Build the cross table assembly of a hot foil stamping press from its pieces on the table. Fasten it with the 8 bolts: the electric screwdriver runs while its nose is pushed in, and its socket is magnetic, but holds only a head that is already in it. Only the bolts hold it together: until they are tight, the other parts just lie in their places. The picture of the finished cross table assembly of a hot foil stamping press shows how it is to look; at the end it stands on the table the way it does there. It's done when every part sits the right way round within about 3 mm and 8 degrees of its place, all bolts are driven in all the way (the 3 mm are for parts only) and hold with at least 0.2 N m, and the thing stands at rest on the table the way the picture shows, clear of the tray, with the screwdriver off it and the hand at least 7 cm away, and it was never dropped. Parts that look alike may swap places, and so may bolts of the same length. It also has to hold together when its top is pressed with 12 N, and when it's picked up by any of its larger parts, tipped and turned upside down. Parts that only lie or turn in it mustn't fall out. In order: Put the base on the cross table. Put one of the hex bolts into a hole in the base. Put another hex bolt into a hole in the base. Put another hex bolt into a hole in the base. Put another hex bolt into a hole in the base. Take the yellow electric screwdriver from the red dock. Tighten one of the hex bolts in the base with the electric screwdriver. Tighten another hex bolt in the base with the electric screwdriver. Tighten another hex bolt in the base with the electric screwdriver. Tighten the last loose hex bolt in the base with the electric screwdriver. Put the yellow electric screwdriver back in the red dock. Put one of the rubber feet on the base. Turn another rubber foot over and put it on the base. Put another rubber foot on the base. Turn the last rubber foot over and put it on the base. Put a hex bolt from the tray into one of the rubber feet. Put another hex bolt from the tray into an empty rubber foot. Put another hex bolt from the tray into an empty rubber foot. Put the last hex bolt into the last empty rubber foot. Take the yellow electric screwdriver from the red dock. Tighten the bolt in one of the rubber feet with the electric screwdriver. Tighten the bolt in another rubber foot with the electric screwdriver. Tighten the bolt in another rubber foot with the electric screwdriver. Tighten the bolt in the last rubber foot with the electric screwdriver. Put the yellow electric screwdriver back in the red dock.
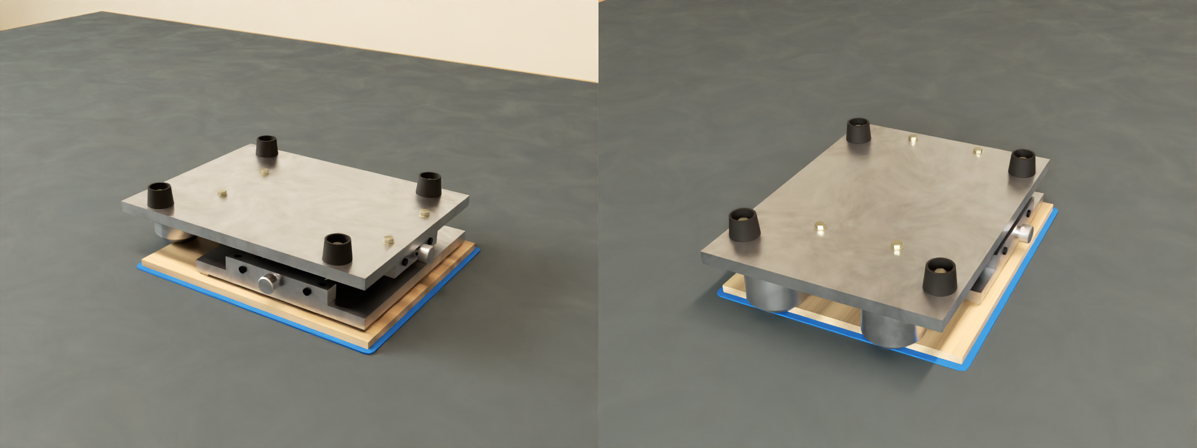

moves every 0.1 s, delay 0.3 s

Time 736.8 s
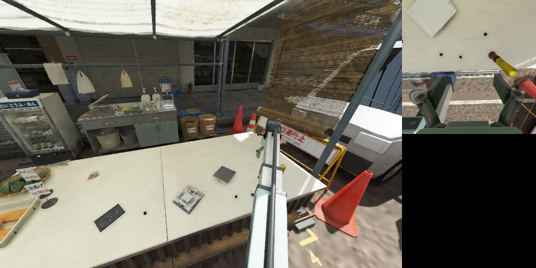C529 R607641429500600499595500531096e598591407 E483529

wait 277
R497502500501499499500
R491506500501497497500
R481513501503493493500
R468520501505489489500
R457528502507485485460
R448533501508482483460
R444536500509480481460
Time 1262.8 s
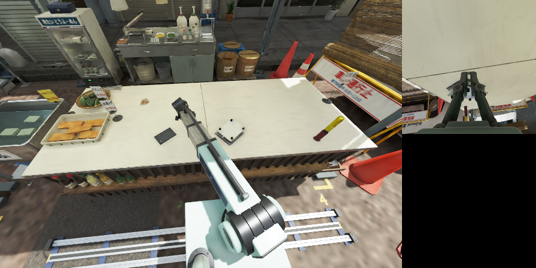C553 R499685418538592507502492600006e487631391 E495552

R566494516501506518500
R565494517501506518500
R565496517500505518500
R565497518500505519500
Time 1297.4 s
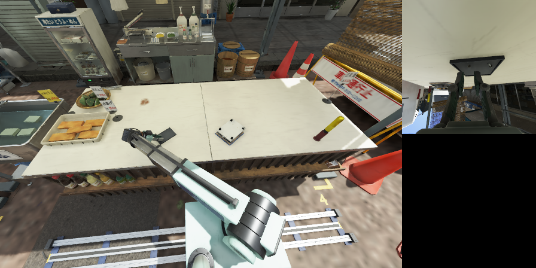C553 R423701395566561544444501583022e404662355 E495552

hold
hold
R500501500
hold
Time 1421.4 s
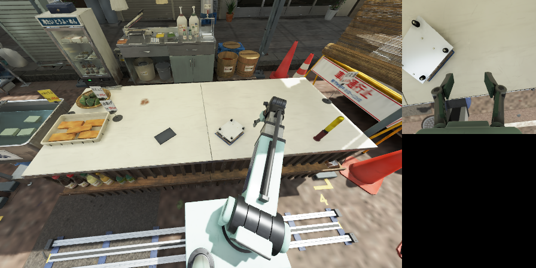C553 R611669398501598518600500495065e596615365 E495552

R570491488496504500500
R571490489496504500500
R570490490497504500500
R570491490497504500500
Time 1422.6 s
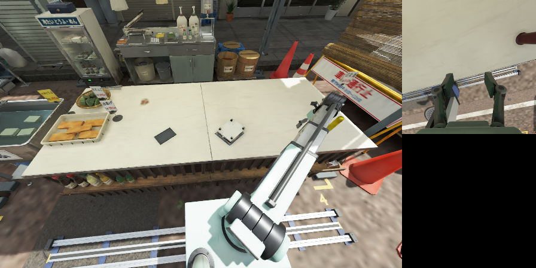C553 R674662387501600507599500483065e656608366 E495552

R572499487496504500500
R570501488496504500500
R567505489496504500500
R558508493497503500500
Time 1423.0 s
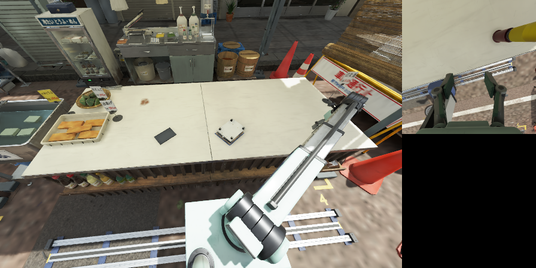C553 R697661383500600504598500479065e677606365 E495552

R547512500498502500500
R532512507498501500500
R519509511499501500500
R509506510
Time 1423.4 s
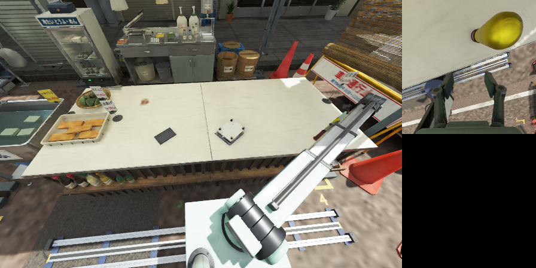C553 R718663381500600500597500475065e696608366 E495552

hold
hold
hold
hold
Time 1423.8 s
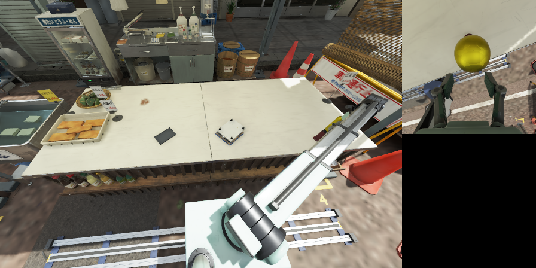C553 R721665383500600499597500474065e701610369 E495552

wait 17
R501500503
R502500507
R505500514
R508501521
R510501525
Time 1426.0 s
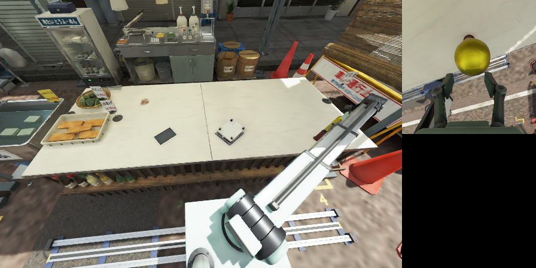C553 R721665384500600499597500474065e701610370 E495552

R511502527
R510501524
R508501521
R505500515
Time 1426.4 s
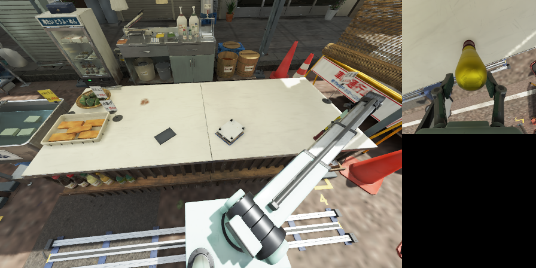C553 R724665391500600499597500474065e704610377 E495552

R503500510
hold
hold
R500500501500500500460
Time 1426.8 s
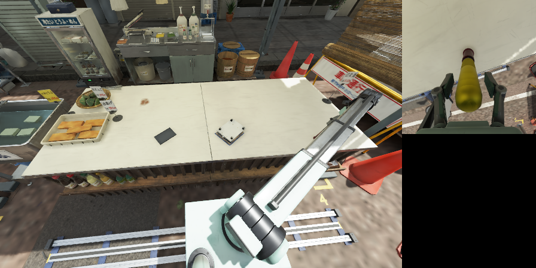C553 R726666397500600499597500474065e707611382 E495552

R500500500500500500460
R500500500500500500460
R500500500500500500461
hold
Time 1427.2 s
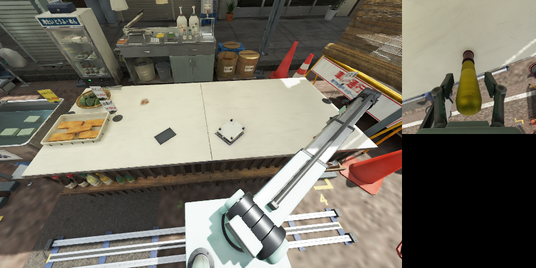C553 R726666397500600499597500474053e707611382 E495552

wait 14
R501500500
R500497500
R500492500
R500482500
R499472500
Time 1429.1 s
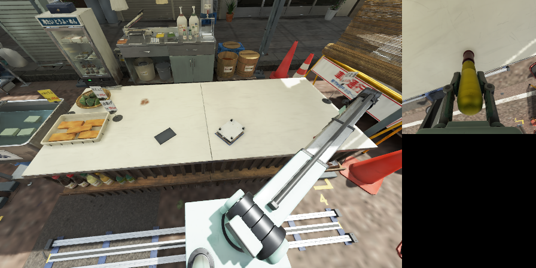C553 R726665397500600499597500474035e707610382 E495552

R499463500
R499460499
R500457499
R499456499
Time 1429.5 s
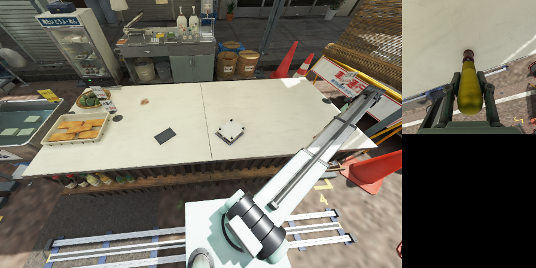C553 R726659397500600499597500474035e707605382 E495552

R495457501
R488457502500499500500
R474464504500498500500
R461470505500497500500
